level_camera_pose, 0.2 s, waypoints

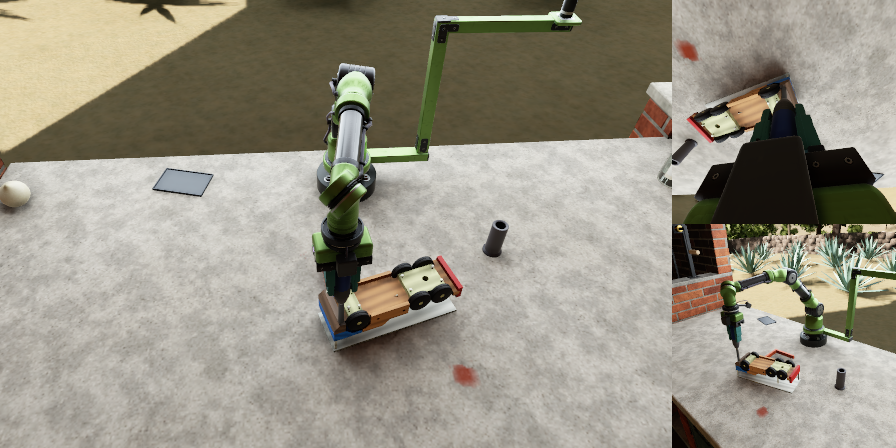R 15 708 539, 1 100 -1, -98 0 -19, 32. Camera 1685, 0 71 70, 100 -1 0
R504677385501600499402500481032

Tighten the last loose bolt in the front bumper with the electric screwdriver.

R504679385501600499402501481023
